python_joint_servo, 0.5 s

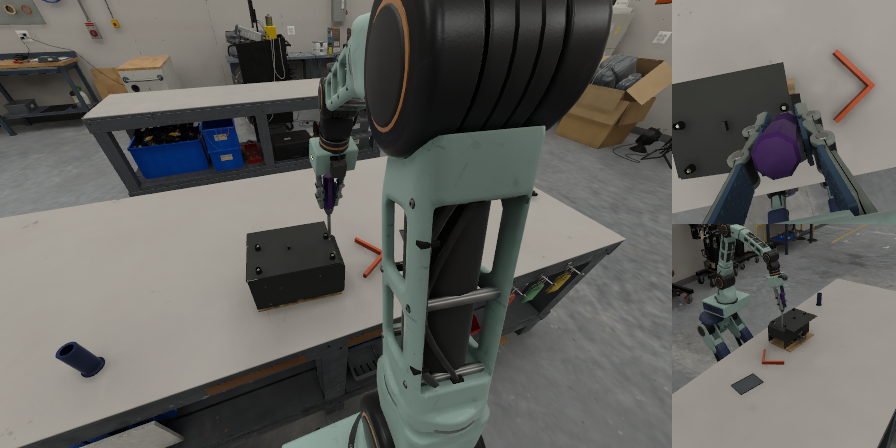R joints 4 11 -4 100 4 54 -10, 542 -55 299, 26 1 -97, 0 -100 -1, 27. Torso joints 305. Base. Camera 1 108 691, 72 -25 -65, -32 -95 0
arm.servo_j([0.066, 0.197, -0.072, 1.749, 0.069, 0.934, -0.168])
arm.gripper.move(0.027)
torso.move(0.305)
base.move(0.000, 0.000, 0.000)

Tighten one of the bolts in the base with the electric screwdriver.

arm.servo_j([0.065, 0.198, -0.071, 1.771, 0.070, 0.911, -0.168])
arm.gripper.move(0.000)
